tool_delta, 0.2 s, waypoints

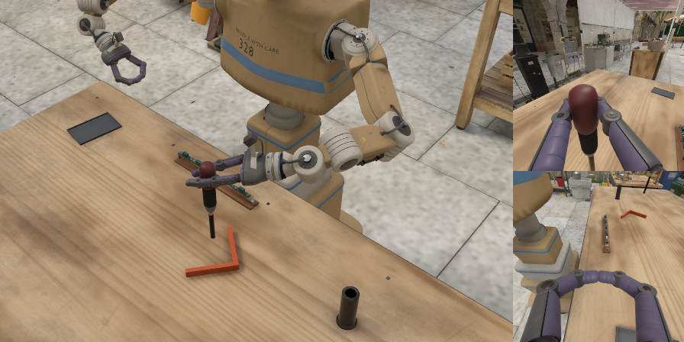R -370 1008 1525, 64 50 -58, -67 -1 -74, 0, tips 0 -6 130, 0 5 130. L -131 855 952, -98 17 12, 12 -2 99, 11, tips 0 -9 150, 0 -36 157. Base. Camera 1178, -1 67 74, 100 1 0

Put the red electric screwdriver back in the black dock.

R498500498500500500500t500502498i500495497 L502502502500500500489t510452460i489558485 B501507506
